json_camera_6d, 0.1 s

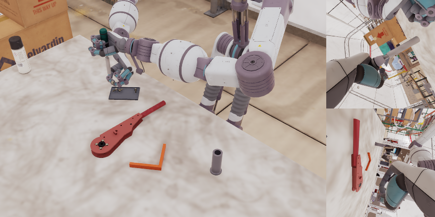R -226 -107 1687, -52 79 -33, 81 32 -50, 0, tips 24 50 133, 28 67 135, 9 55 79. L -303 -244 1506, -96 21 -19, 28 70 -66, 0, tips 47 -76 128, 30 -50 81, 8 -50 80. Base. Camera 1970, -3 -75 -66
{"right": {"position": [-0.226, -0.107, 1.687], "rotation": [0.287, 0.524, 0.802, 0.807, 0.319, -0.497], "gripper": 0.000, "thumb": [0.024, 0.050, 0.133], "index": [0.028, 0.067, 0.135], "middle": [0.009, 0.055, 0.079]}, "left": {"position": [-0.303, -0.244, 1.506], "rotation": [0.006, 0.687, 0.727, 0.282, 0.696, -0.660], "gripper": 0.000, "thumb": [0.047, -0.076, 0.128], "index": [0.030, -0.050, 0.081], "middle": [0.008, -0.050, 0.080]}, "base": [0.000, 0.000, 0.000]}

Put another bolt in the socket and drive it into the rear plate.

{"right": {"position": [-0.227, -0.107, 1.684], "rotation": [0.267, 0.534, 0.802, 0.823, 0.307, -0.478], "gripper": 0.000, "thumb": [0.029, 0.068, 0.122], "index": [0.031, 0.051, 0.123], "middle": [0.009, 0.055, 0.079]}, "left": {"position": [-0.303, -0.244, 1.506], "rotation": [0.010, 0.685, 0.728, 0.284, 0.696, -0.659], "gripper": 0.000, "thumb": [0.046, -0.079, 0.127], "index": [0.031, -0.058, 0.073], "middle": [0.008, -0.054, 0.077]}, "base": [0.000, 0.000, 0.000]}
